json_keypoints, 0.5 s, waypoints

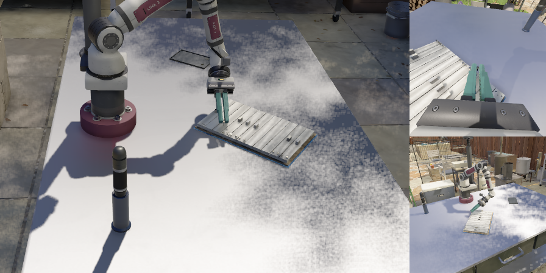R 344 -79 62, 0 -88 -47, -100 0 0, 6. Camera 69 -1439 925, 13 82 -56, 99 -12 7
{"arm": {"points": [344.5, 26.8, 118.4, 357.1, -79.4, 62.4, 331.1, -79.3, 62.5]}}

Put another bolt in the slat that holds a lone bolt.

{"arm": {"points": [344.8, 25.9, 101.2, 355.0, -80.0, 44.8, 335.0, -80.1, 44.9]}}
